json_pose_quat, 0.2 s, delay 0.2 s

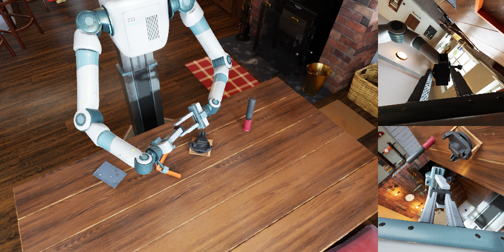R 551 -58 222, -49 84 -23, -58 -51 -64, 22. L 535 -39 213, 31 -94 13, 65 11 -75, 47. Base. Camera 1318 -409 1220, -58 31 -75, 49 87 -2
{"right": {"position": [0.551, -0.058, 0.222], "rotation": [0.479, -0.772, 0.130, 0.397], "gripper": 0.022}, "left": {"position": [0.535, -0.039, 0.213], "rotation": [0.368, 0.128, 0.649, -0.654], "gripper": 0.047}, "base": [0.000, 0.000, 0.000]}

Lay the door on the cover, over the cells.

{"right": {"position": [0.550, -0.056, 0.222]}, "left": {"gripper": 0.037}}
